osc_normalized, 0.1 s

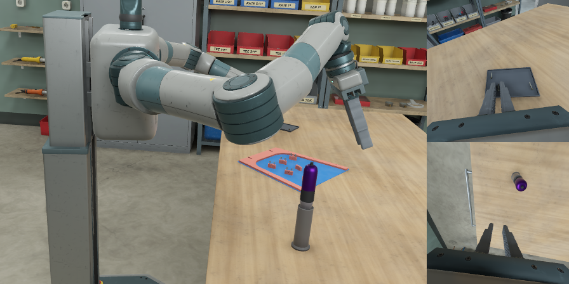R 585 -418 312, 40 -14 -90, 19 98 -6, 27. L 682 686 23, 41 58 -71, 81 -58 0, 12. Base. Camera 103 -1354 632, 14 93 -33, 99 -13 6

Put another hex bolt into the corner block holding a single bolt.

[0.000, 0.000, 0.000, 0.000, 0.000, 0.000, 0.57, 0.000, 0.000, -0.006, 0.000, 0.000, 0.000, 0.81, 0.000, 0.000, 0.000]
